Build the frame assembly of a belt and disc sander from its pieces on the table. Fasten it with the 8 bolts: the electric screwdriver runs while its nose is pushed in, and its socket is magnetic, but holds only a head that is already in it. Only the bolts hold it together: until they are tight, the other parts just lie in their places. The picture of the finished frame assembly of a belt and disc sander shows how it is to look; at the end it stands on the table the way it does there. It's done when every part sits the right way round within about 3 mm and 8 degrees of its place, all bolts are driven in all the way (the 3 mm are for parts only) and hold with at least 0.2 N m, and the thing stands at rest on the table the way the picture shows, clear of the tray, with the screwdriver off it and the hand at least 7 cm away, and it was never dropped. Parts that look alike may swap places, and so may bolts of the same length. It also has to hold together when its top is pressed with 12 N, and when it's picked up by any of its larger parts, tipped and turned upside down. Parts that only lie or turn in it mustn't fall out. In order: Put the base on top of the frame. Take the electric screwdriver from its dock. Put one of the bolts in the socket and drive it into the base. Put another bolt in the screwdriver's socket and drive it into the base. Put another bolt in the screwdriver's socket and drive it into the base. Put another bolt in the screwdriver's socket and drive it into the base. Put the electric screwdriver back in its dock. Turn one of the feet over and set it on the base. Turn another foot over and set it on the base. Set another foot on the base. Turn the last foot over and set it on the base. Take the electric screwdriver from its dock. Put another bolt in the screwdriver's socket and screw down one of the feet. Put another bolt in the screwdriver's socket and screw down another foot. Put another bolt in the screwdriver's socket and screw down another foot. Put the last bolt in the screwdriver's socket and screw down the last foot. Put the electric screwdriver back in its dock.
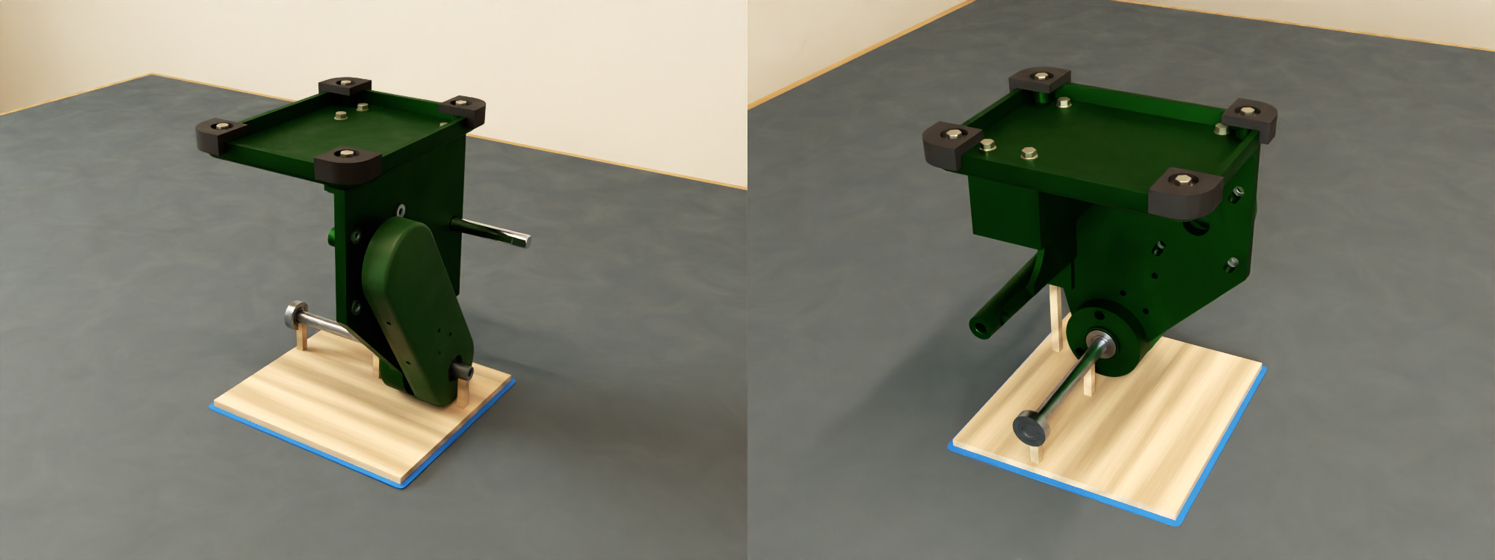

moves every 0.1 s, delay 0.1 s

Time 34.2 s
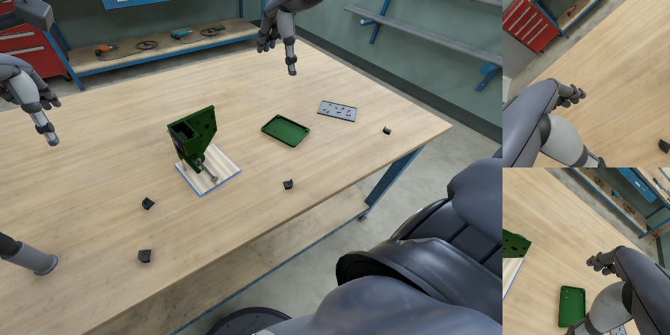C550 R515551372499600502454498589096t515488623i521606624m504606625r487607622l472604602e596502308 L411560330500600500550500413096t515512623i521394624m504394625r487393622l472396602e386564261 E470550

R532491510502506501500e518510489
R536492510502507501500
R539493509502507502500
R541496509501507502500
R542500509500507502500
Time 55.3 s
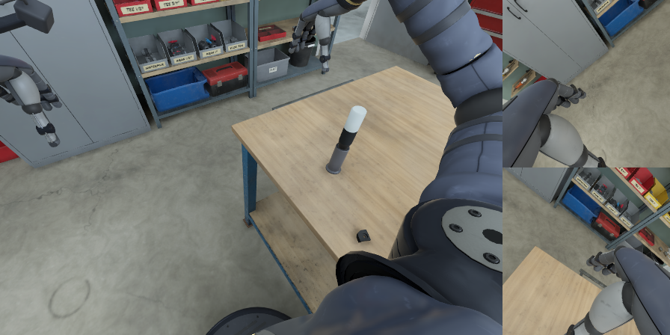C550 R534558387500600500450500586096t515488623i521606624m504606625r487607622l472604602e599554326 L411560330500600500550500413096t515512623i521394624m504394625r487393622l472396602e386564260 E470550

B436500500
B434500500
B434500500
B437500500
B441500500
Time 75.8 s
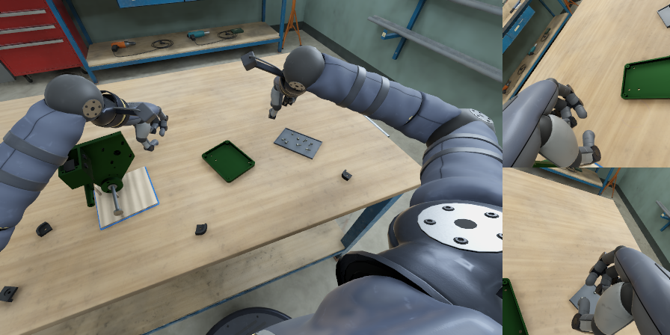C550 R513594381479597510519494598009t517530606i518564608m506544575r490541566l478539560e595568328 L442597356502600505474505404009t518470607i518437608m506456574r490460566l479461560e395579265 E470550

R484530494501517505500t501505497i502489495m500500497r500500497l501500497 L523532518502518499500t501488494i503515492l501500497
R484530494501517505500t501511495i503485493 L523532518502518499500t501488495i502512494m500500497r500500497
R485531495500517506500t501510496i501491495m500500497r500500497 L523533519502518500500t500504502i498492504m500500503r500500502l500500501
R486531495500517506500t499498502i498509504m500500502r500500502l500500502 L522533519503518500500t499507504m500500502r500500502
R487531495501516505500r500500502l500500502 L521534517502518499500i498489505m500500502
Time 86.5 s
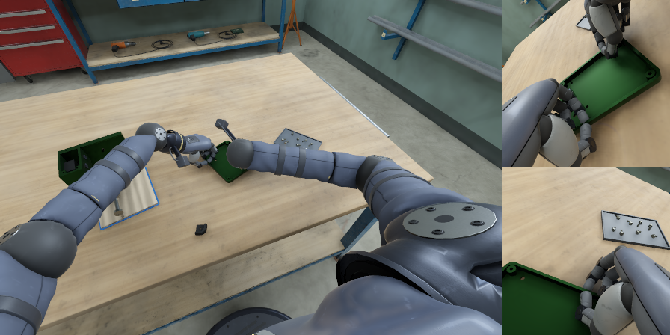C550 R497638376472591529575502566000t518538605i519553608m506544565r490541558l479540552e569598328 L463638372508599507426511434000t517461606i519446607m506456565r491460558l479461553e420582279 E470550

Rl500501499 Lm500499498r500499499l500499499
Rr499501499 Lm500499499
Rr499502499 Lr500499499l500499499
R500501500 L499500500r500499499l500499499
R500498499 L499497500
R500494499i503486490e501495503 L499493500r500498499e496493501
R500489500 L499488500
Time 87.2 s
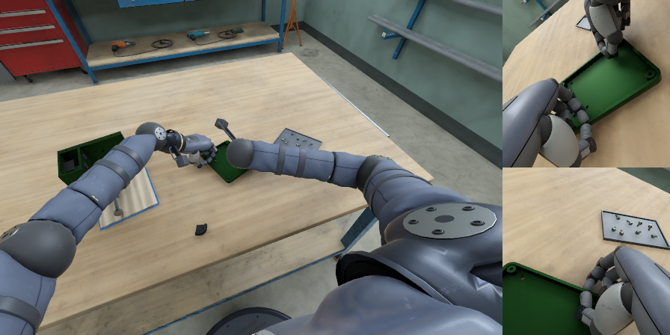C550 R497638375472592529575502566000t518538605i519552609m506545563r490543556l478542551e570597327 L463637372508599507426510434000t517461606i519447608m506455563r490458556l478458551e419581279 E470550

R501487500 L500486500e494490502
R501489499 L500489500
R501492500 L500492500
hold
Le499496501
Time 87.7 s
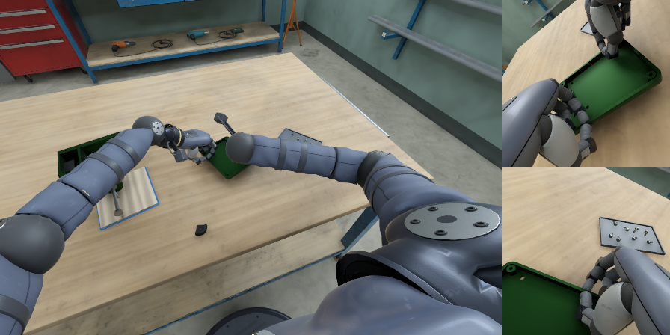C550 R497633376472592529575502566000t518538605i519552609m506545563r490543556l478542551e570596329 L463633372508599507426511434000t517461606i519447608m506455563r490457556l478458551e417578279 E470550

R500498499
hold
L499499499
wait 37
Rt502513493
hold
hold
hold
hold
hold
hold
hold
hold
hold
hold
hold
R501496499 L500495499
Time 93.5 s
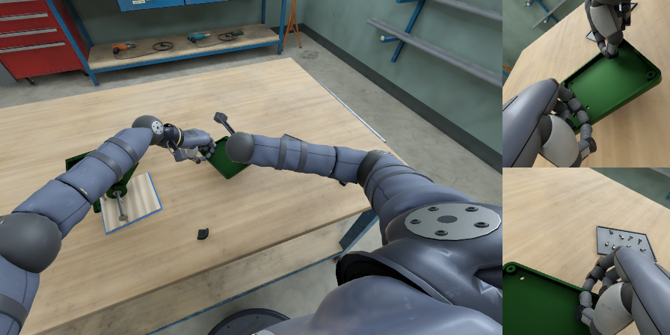C550 R497633376472592529575502566000t519538606i519552609m506545563r490543556l478542551e570597329 L463632372508599507426511434000t517461606i519447608m506455563r490457556l478458551e417578280 E470550

R500472499e501472498 L500472499e502472500
R501477499e501476497 L500477499e503477499
R501485499e501483496 L500485499e504484499
R500493499 L500493499
hold
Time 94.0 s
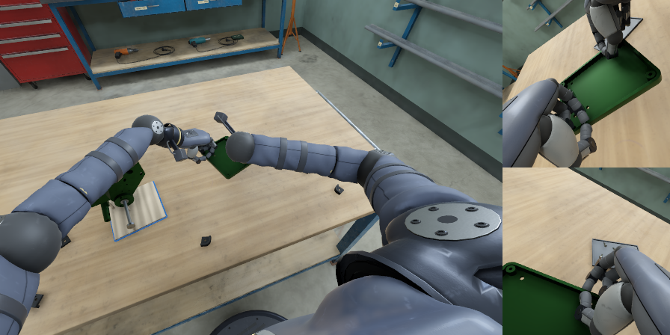C550 R497634376472592529575502566000t519538606i519552609m506545563r490543556l478542551e570596329 L463633372508599508426511434000t517461606i519447608m506455563r490457556l478458551e417577280 E470550

hold
hold
hold
hold
hold
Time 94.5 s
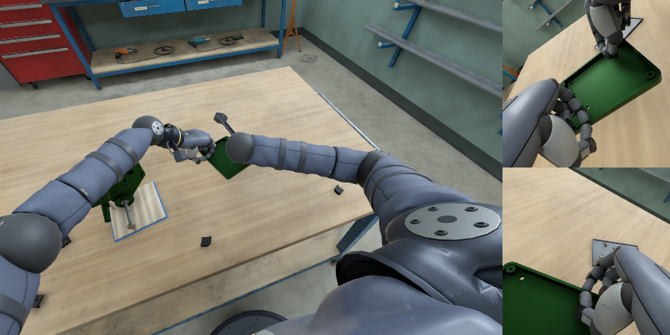C550 R497633376472592529575502566000t519538606i519552609m506545563r490543556l478542551e570595329 L463633372508599507426511433000t517461607i519447608m506455563r490457556l478458551e417577279 E470550

hold
hold
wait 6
R498496500500498500500 L497496498500499500500
R490489501500495500500 L491489496500496500500
R482482503500492500500t502513492 L484482494500492500500i503513490
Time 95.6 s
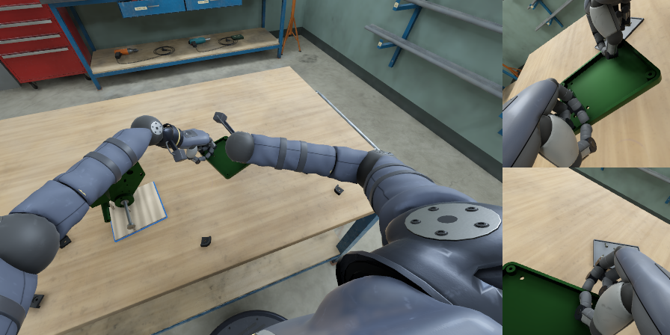C550 R496632376471592528573502568000t519538606i519552609m506545563r490543556l478542551e569595329 L462632372508599507427511432000t517461607i519447608m506455563r490457556l478458551e416577279 E470550

R476479504500489500500 L478478491500489500500
R473478505500487500500 L476478489500487500500
R473478506501486500500 L477478490500487500500
R472479506500486500500 L477479490500487500500e474482486
R472480505500487500500 L477479490500487500500
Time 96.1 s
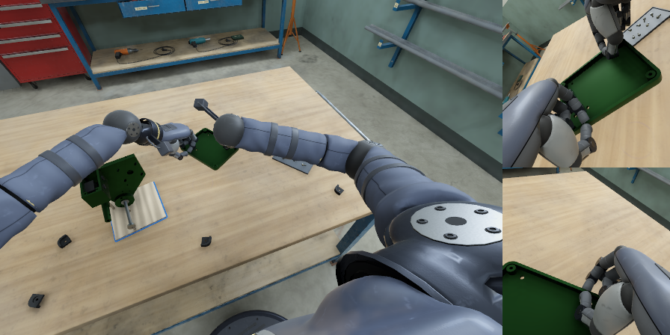C550 R482622379466592521556502583000t519538606i519552609m506545563r490543556l478542551e563592333 L450621367506599509444511418000t517461606i519447608m506455563r490457556l478458551e401570272 E470550

R471479504500487501500e485489509 L477478490500487500500
R470478504500487501500 L478479490500487500500
R470478504500487500500 L478479490500487500500
R470479503501486500500 L479480489500487500500
R470481502501486501500 L479481488499487499500
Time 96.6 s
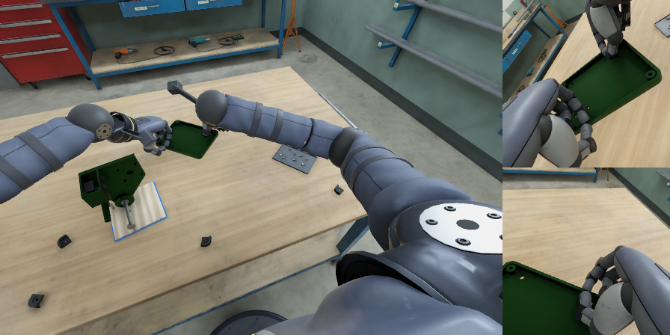C550 R463610382462592511531502595000t519538606i519552609m506545563r490543556l478542551e552585338 L436609361503599511469512406000t518461606i519447608m506455563r490457556l478458551e387560263 E470550

R470483500500487500500 L480483487499487499500e487487486
R471484499500487500500 L481485486500487500500
R471486496500487500500 L482487484500487501500
R471489493500487500500 L483489482500487500500
R471490491501487501500 L483490480500487500500
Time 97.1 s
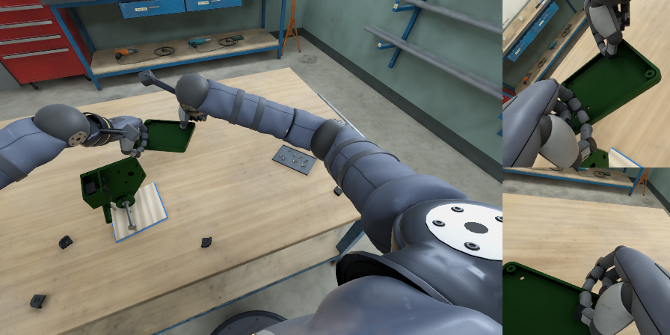C550 R448605381461592501508502600000t519538606i519552609m506545563r490543556l478542551e543583340 L426604355501599512491512401000t518461606i519447608m506455563r490457556l478458551e382558256 E470550

R471493488500487501500 L483493478500487500500
R472494486500487500500 L484494476500487500500e489494483
R472496484500487500500e484496501 L485496475499487500500
R473498482500487501500i503487490 L486498474499487500500
R473498481500487501500t501513492 L487499473500487500500
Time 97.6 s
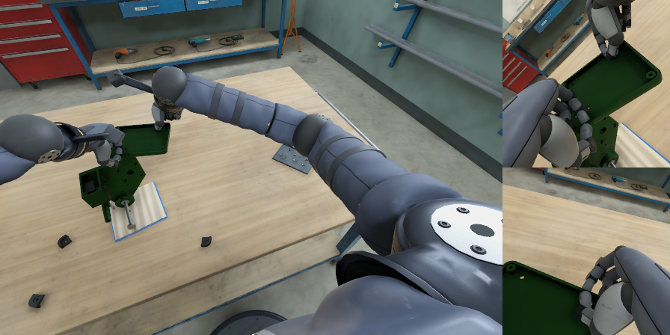C550 R432601373461592491483502599000t519538606i519552609m506545563r490543556l478542551e533579340 L417600342499599512517512402000t518461606i519447608m506455563r490457556l478458551e375554246 E470550

R473501478500487500500 L488501472500487500500
R472501477500487500500 L488501471499487500500
R472501477500487500500 L488501471499487500500
R474502478500487500500e482497496 L489502474499487500500
R477503480500489501500 L490504477499489500500
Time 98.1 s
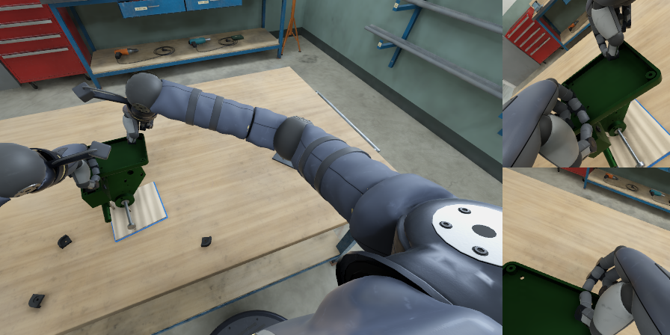C550 R416602361465592481459503591000t519538606i519552609m506545563r490543556l478542551e523579338 L409601327496599511541512410000t518461606i519447608m506455563r490457556l478458551e371556236 E470550

R482505484500492501500 L493507482500492500500e497500490
R491510491500495500500 L496510490500495501500t502486492i503514491
R497511497 L499511496
R500508499 L501509499
R502504500 L501505499t502486491i503514490
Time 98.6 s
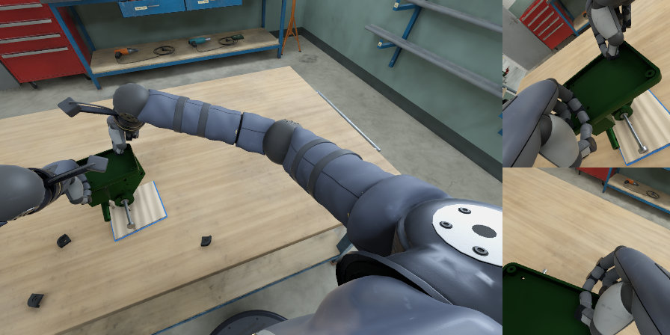C550 R409607355467592477449503586000t519538606i519552609m506545563r490543556l478542551e517580335 L406606320494599510550512414000t518461607i519448608m506455563r490457556l478458551e369557232 E470550

hold
R501499499 L500499499
hold
hold
hold
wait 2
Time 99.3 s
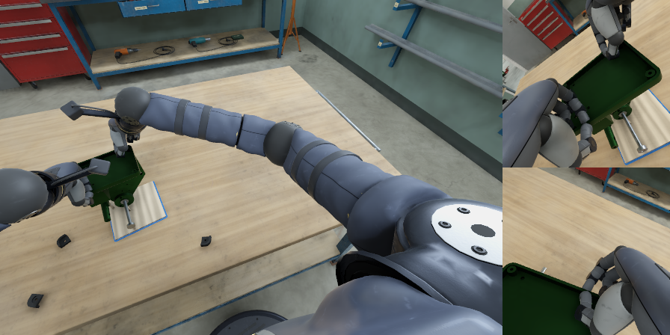C550 R410607355467592478449503586000t519538606i519552609m506545563r490543556l478542551e517581335 L406607321494599511550512414000t518461606i519448608m506455563r490457556l478458551e369557232 E470550

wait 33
R501499500501500501500
R500500500 L501500499
R500501499501500501500 L501502499501499501500
R500502499501500502500 L500504499501500502500
R501503499501500503500 L500505499501500502500
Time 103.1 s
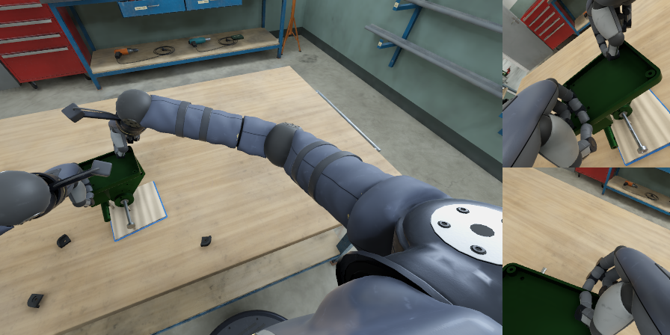C550 R409608355466592479449501586000t519538606i519552609m506545563r490543556l478542551e518581335 L406608321493599511551513415000t518461606i519448608m506455563r490457556l478458551e369558232 E470550

R501502499 L500503499501500502500
R501500499501500501500 L501501499
hold
hold
hold
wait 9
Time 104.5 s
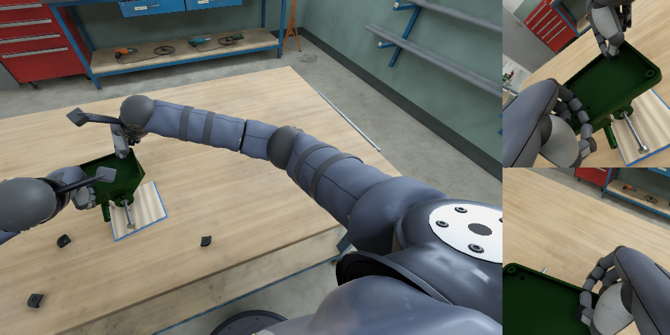C550 R409610355464591480449499586000t519538606i519552609m506545563r490543556l478542551e519583335 L406609320491599513550515415000t518461606i519448608m506455563r490457556l478458551e369559232 E470550

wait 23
R500499499
R500500499e501497500 L500500499
R501501499 L500502499
R501501500 L500502500
R501501500 L501501500
hold
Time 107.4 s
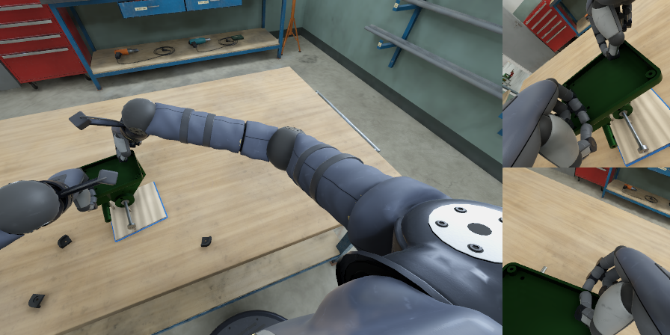C550 R409611355463591480449499586000t519538606i519552609m506545563r490543555l478542551e519584335 L406611321491599513550515415000t518460606i520449607m506455563r490457555l478458551e369560232 E470550

Rt501514492i503486490 Lt501486492
hold
hold
Rt501514491 Li503513490
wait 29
R500500500t501513492i503487491 L500500499t502487492i503512491
Rt500506497i501494496 Lt500494497i501506497
Rt500499500i500501500 Lt500501500i500499500
Rt500498500i500502500 Lt500502500i500498500
Rt500497500i500503500 Lt500503500i500497500
Rt500497500i500503500 Lt500504500i500497500
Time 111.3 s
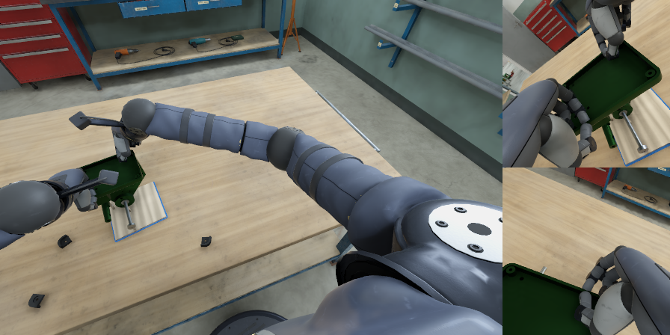C550 R409611355463591480449498586000t519537606i519553609m506545563r489544555l478542551e519584335 L406611320491599512550515415000t518461606i519448607m506455563r490456555l478458551e369560232 E470550

R500500499
Lt500503500
Rt500498500i500501500 Lt500503500i499497500m500500501r500501501l500500501
R500500500t500497500i500502500 Lt500501500i499496500m500501505r500502505l500501504
R499500501 L501500499m500500506r500503506l500501505
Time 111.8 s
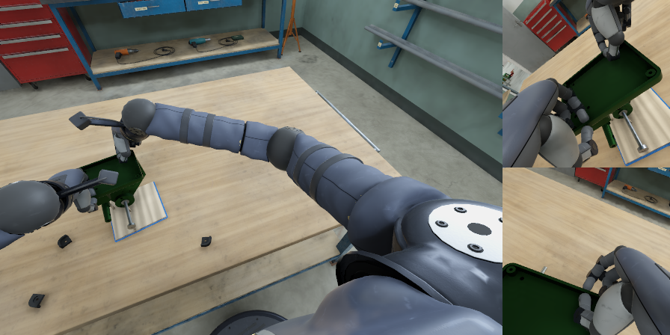C550 R409611355463591480449498586001t519534605i519556609m506545563r489544555l478542551e519584335 L406611320491599512550515415001t518465606i518443608m506455564r490458557l478459552e369560232 E470550

R499499502t499493501i499507500m500499505r500498504l500498504 Lt500503500i499495500m500501504r500502508
R499499502t499493502m500498507r500499505l501497505 L501499498m500502505l500501504
R499499502t499497501i499504499m500499509r500499505l500498507 L502499498m500502504r500500504l500501504
Rt499501500m500500506r500499506 Li500499500m500501504
R500499500m500501504l500500503 L501498500l500501502
